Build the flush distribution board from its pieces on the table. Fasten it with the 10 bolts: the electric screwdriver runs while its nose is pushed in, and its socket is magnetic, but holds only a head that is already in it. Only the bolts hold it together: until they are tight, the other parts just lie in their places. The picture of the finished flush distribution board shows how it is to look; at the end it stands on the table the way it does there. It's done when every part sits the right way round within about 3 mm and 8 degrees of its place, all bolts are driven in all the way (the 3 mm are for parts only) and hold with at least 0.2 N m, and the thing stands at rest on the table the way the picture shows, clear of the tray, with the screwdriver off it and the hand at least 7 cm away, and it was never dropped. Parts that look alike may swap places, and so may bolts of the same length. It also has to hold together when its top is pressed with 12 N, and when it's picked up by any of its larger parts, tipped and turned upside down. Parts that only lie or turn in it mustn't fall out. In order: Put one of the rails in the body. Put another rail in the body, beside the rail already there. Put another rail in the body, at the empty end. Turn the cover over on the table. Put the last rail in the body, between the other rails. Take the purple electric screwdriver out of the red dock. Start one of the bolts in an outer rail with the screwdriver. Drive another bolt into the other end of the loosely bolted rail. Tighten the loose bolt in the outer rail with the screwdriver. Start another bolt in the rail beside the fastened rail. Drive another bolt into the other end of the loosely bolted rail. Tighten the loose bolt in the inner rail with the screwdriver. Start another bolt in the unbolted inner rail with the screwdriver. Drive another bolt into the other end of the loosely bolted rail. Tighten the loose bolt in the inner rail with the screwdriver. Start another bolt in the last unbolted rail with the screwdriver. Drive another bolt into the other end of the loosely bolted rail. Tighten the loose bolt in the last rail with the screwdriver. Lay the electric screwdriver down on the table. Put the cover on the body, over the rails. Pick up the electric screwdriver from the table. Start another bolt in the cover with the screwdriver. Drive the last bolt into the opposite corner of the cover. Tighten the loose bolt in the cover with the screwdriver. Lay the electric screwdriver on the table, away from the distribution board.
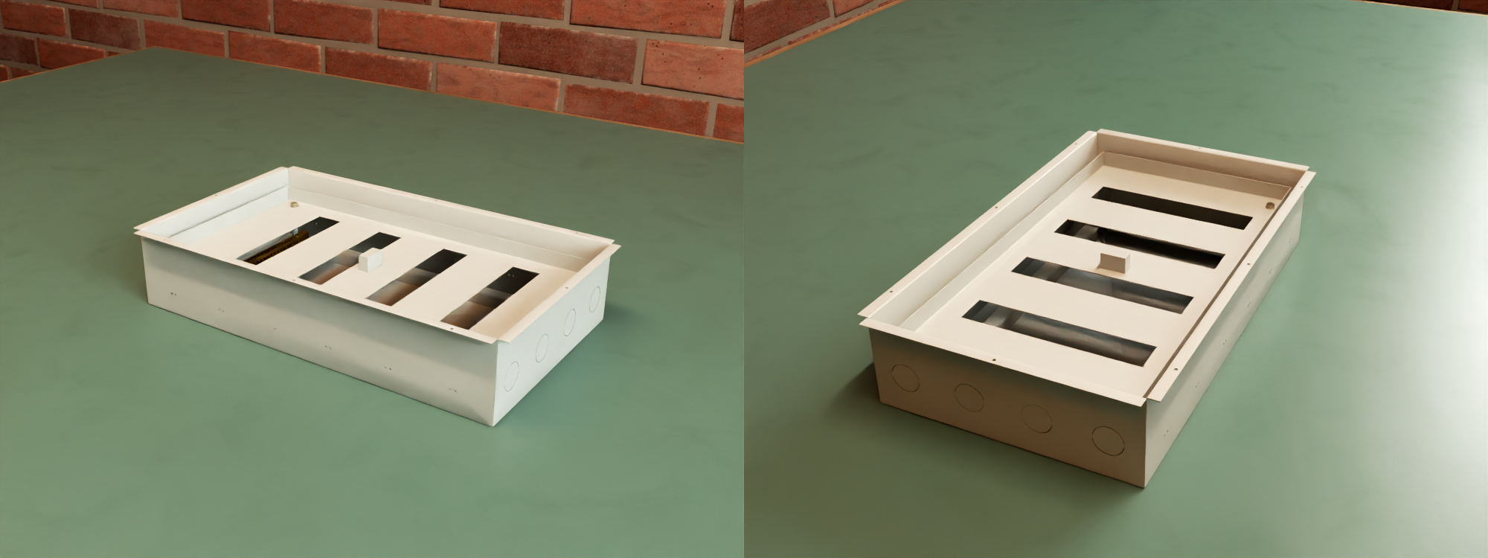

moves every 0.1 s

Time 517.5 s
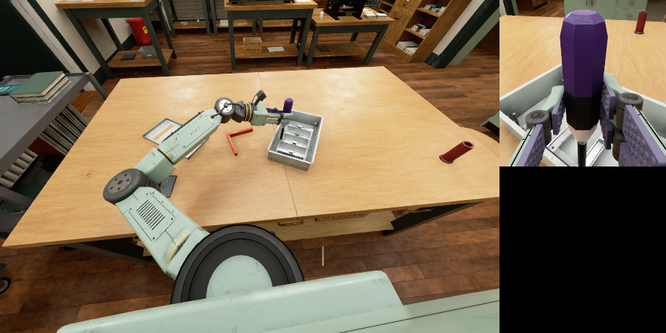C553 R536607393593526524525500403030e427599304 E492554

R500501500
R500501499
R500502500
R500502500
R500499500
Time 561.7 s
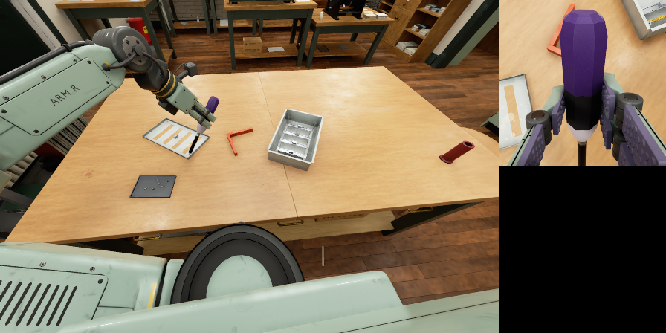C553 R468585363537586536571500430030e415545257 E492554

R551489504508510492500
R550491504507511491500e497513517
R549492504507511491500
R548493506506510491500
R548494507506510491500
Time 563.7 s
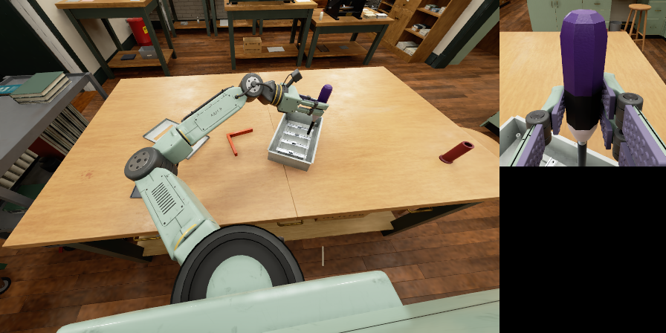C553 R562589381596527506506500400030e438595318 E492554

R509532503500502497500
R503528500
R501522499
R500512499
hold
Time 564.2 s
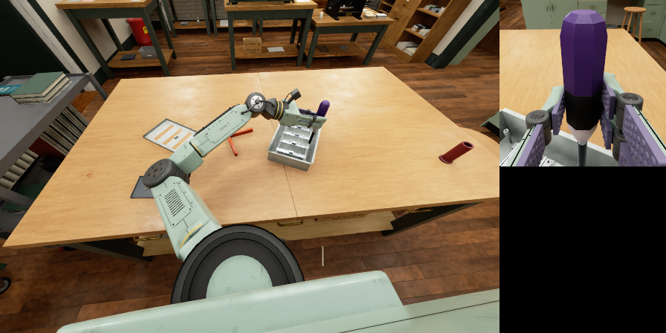C553 R565602381597525504504500400030e441606317 E492554

hold
hold
hold
hold
hold
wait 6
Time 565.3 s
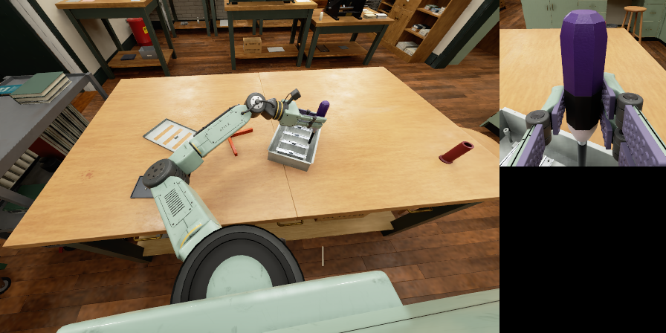C553 R564602381597525504504500400030e441606317 E492554

hold
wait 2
R500501500
R500506500
R501510500
R501510500
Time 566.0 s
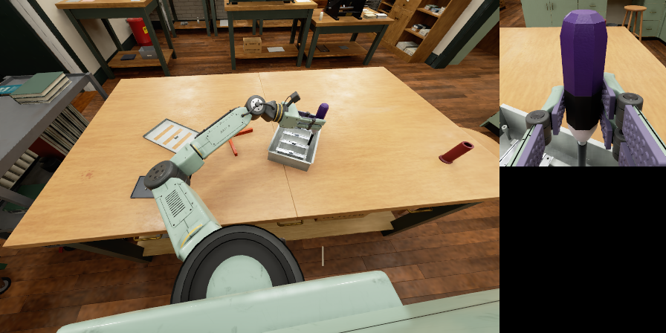C553 R565605381597525504504500400030e442607317 E492554

R501508500
R500505501
hold
R500500500
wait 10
R499500500
R499501500
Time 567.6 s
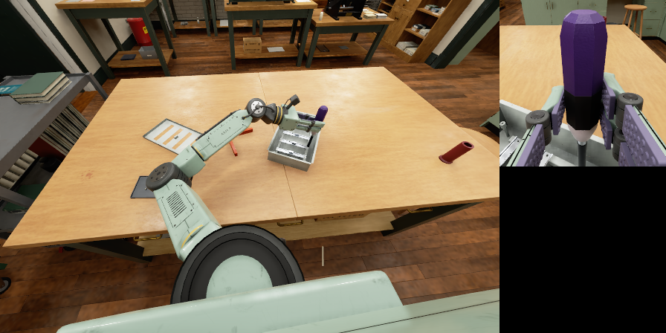C553 R565607382597525504504500400030e442609317 E492554

R500502500
R500502499e498498501
R500501499
R500501500
R500501500
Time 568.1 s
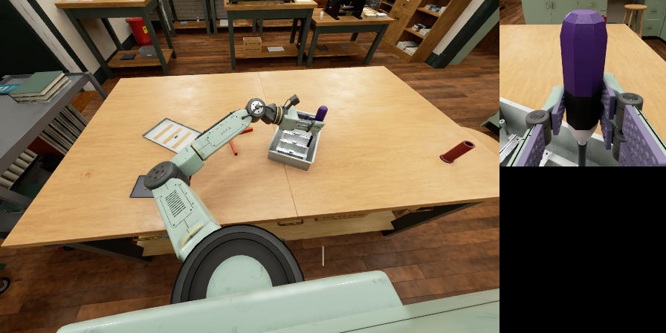C553 R565607381597525504504500400030e442608317 E492554

R500503500
R500502500
hold
R500499500
hold
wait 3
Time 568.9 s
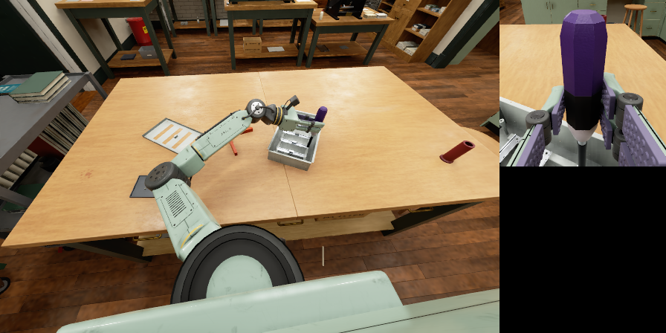C553 R565608382597525504504500400030e442608317 E492554

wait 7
R500500499
R500501499
R500502499
R501502499
hold
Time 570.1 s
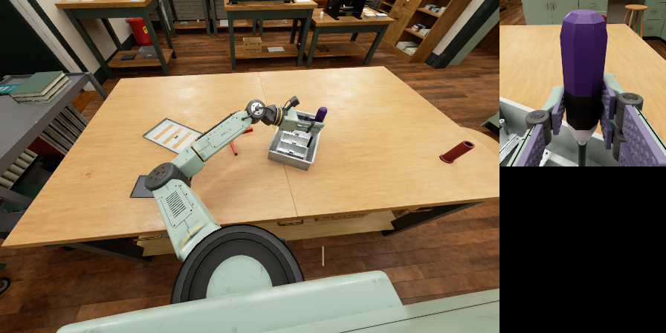C553 R565608381597525504504501400030e442609317 E492554

R502502500
R501501501
hold
R499501501
R499501501
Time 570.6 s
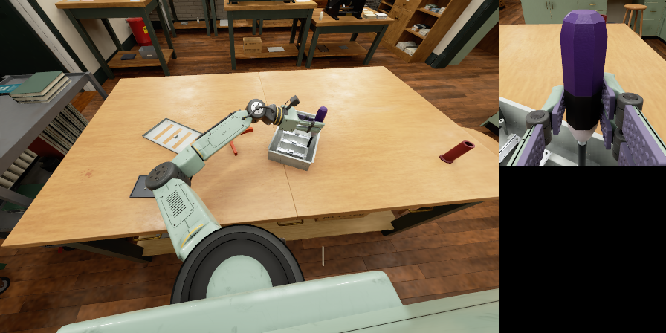C553 R565608382597525504504500400030e442608317 E492554

R499501501
R499501500
R499501499
R500501498
R501501498
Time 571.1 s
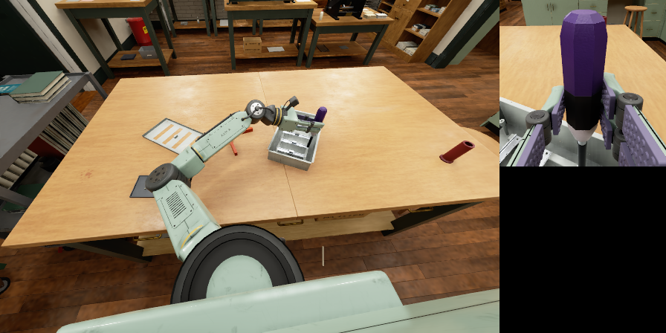C553 R565608381597524504504501400030e442609316 E492554

R502501499
R503502500
R503502501
R502501502
R501501502
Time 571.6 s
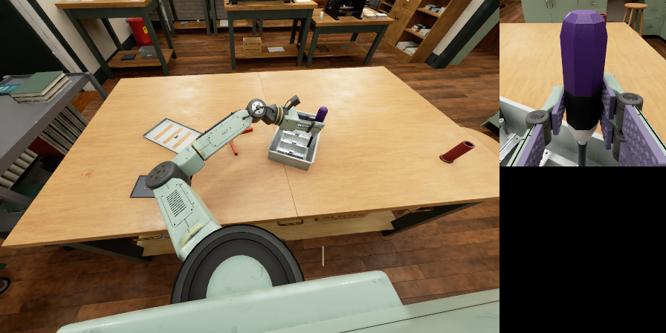C553 R565608382597526504504500400030e442608317 E492554

R500501502
hold
hold
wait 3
R500501501
R499501500
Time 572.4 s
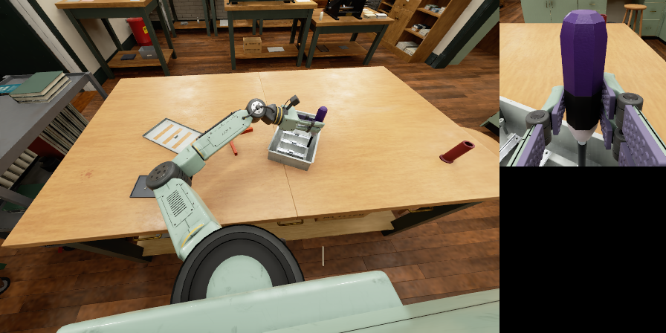C553 R565608382597525503504499400030e442608317 E492554

R500503500
R500504500
R500505501
R500506501
hold
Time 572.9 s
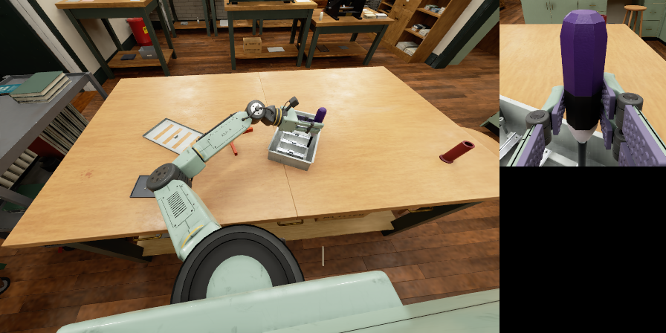C553 R565609382597524504504500400030e442609317 E492554

hold
R501505500
hold
hold
hold
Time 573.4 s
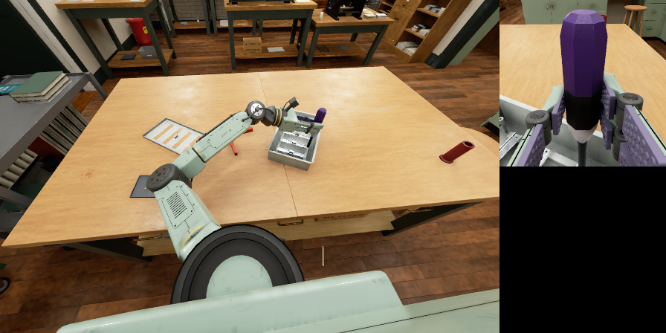C553 R565609382597524504504500400030e442610317 E492554

hold
R501505500
hold
R501506501
hold
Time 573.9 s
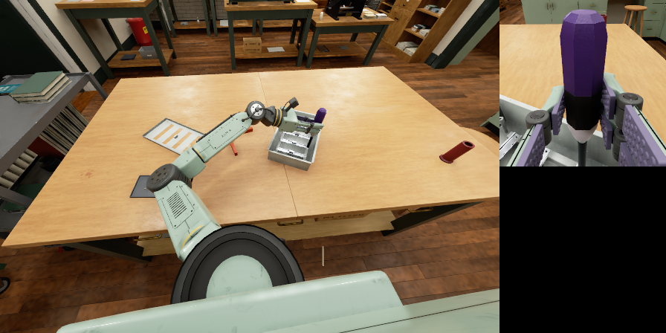C553 R565609382597524504504500400030e442610317 E492554

hold
R501506500
hold
hold
hold
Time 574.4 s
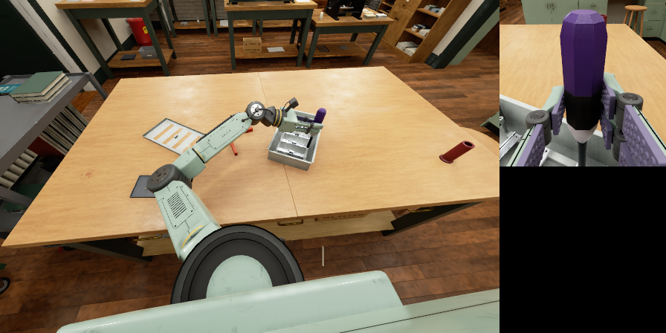C553 R565609382597524504504500400030e442610316 E492554

hold
hold
hold
hold
hold
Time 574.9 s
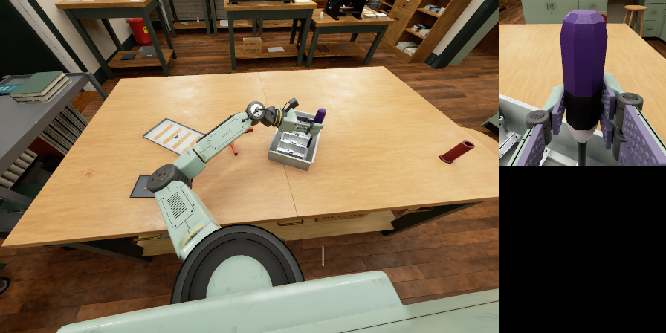C553 R565609382597524504504500400030e442610316 E492554

hold
hold
hold
hold
hold
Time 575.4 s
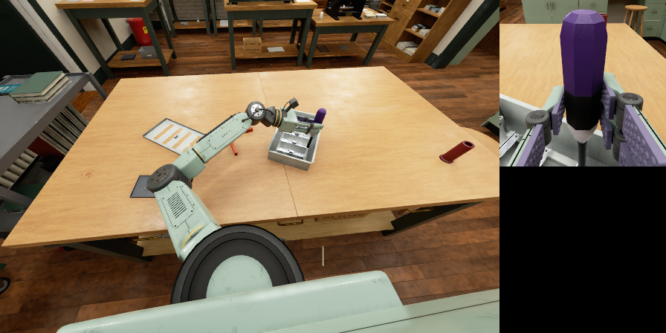C553 R565610382597524505505500400030e442610316 E492554

R500504500
hold
hold
hold
hold
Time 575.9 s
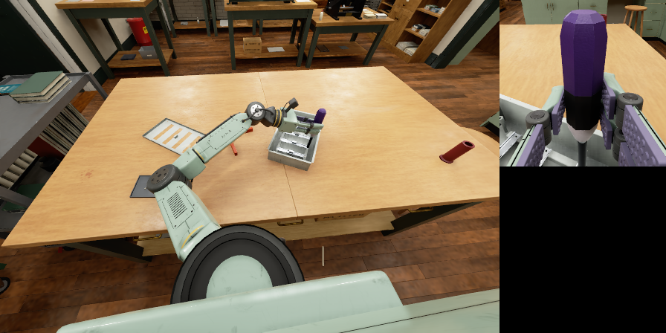C553 R565610382597524504504500400030e442610316 E492554

R501503500
R501501501
R501500501500499501500
R500499501500498501500
R500499500500497501500
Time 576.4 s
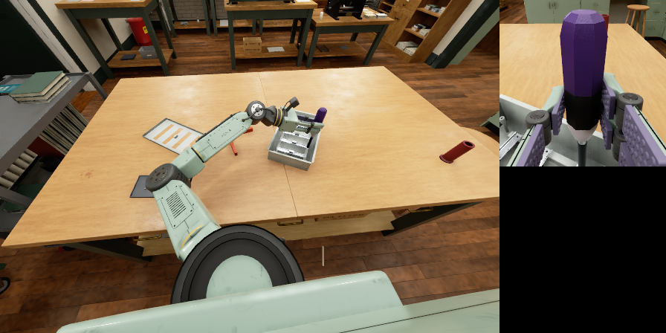C553 R565609382597525506506500400030e442609316 E492554

R500498500500497500500
R500497500
R499495500
R499493500
R499493500
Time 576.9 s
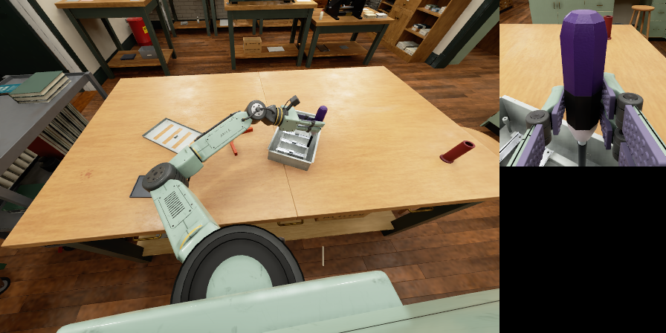C553 R565607382597525508508500400030e441608316 E492554

hold
hold
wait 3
R500498500
R499490500
R496483502500499500500
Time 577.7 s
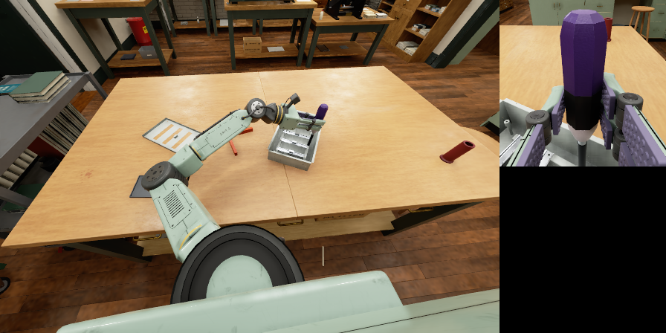C553 R564604382597525508508500400030e440607316 E492554

R484483506500497500500e490487497
R471489511501495500500
R460494516500493500500
R456497518500493500500
R456499517500493500500
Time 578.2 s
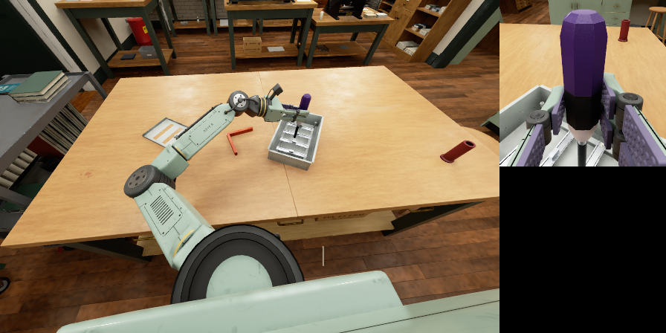C553 R547599389595525518519500402030e433603310 E492554

R460500515500493500500e487501482
R473502510500495500500
R483503506
R493503502500499500500
hold
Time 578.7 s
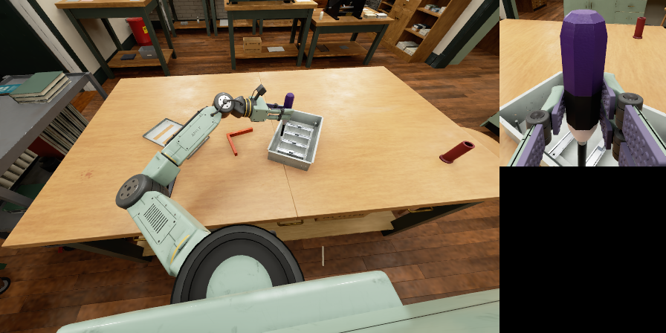C553 R536602393594525524525500403030e429605304 E492554

hold
R500499500
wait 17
R500501500
R501506500
R501510500
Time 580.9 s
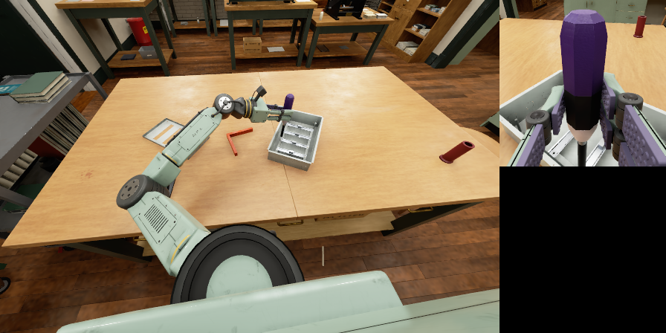C553 R536603393594525524525500403030e430606304 E492554

R501510500
R500508500
R500505500
R500502500
hold
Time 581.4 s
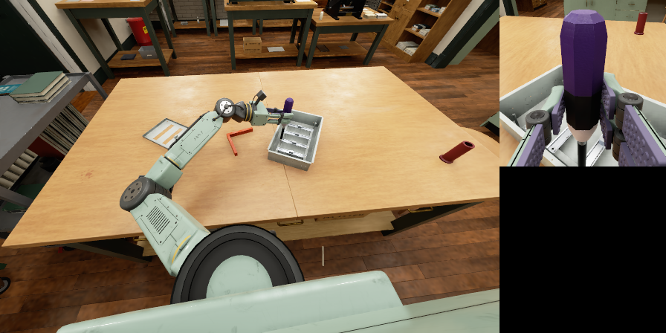C553 R536607393594525524525500403030e430608304 E492554

hold
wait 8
R500500499
R500502499
hold
R499502500
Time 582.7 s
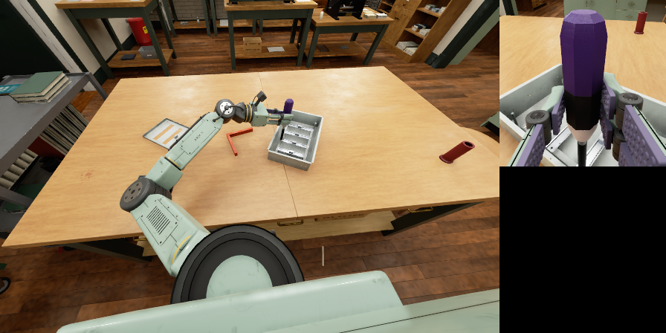C553 R537607393594525524525500403030e430609304 E492554

hold
R500502500e499499500
hold
R500499500
hold
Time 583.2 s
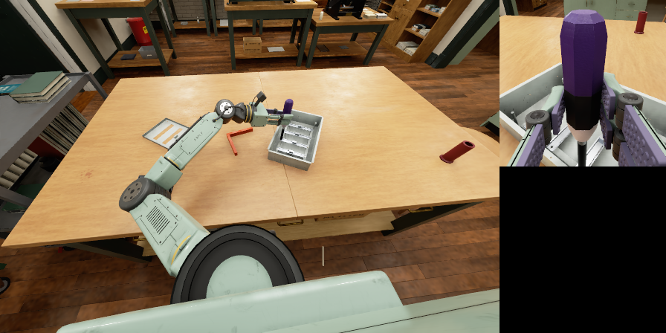C553 R536607393594525524525500403030e430608304 E492554

hold
hold
hold
hold
hold
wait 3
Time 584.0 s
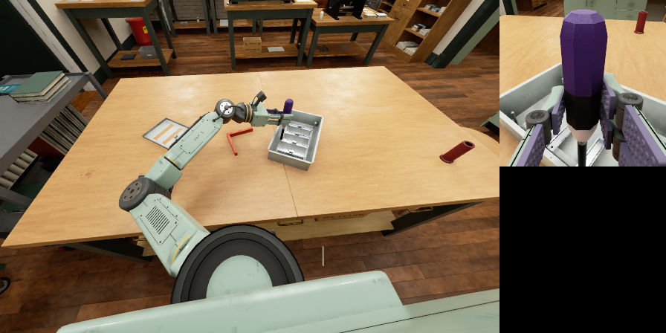C553 R536607393594525524525500403030e430608304 E492554

R500500499
R499501498
hold
R499501500
R500501502
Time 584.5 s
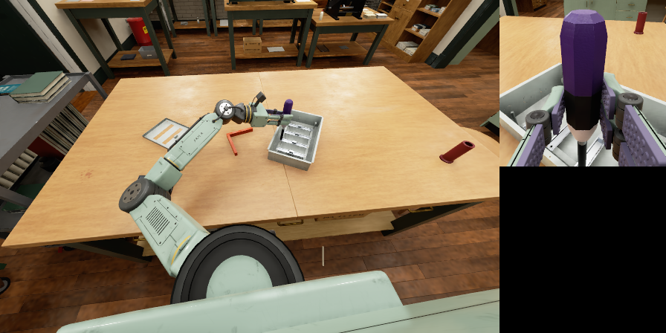C553 R536608393594525524525500403030e430609303 E492554

R501501502
R502501501
R502501499
R502501498
R501501497
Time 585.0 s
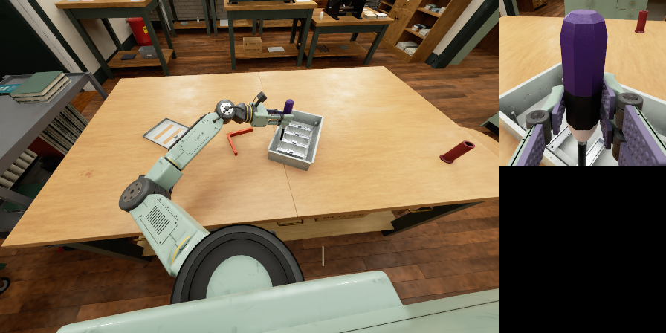C553 R537608393593526525525501403030e430609304 E492554

R500501498
R500501499
R500502500
R500503500
R500505500
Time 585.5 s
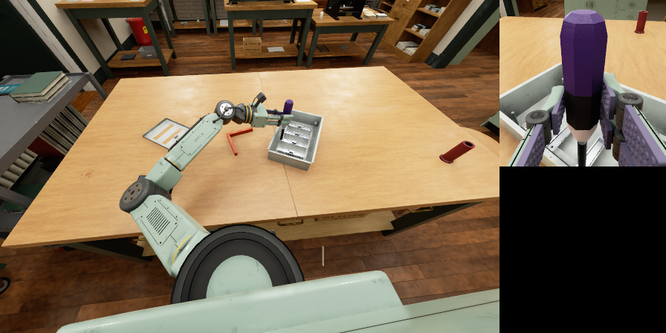C553 R536608393594525525525501403030e430609303 E492554

R500506500
R500506500
R500505500
hold
hold
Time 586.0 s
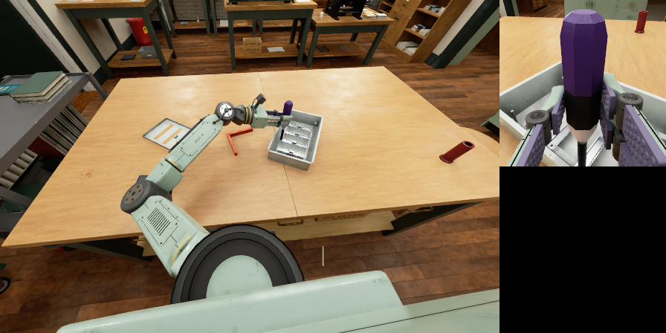C553 R536609393594525525525501403030e430610303 E492554

R500504500
hold
hold
R501504500
hold
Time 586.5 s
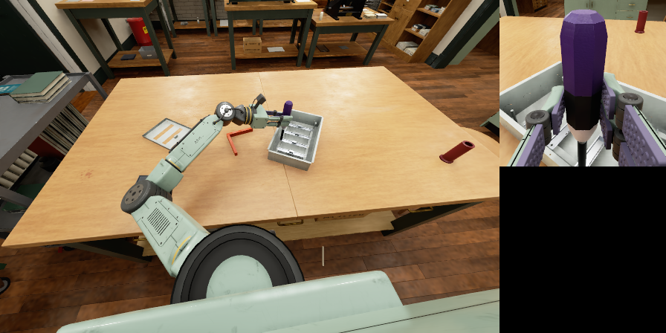C553 R536609393594525525525501403030e430610303 E492554

hold
R500504500
hold
hold
R500504500
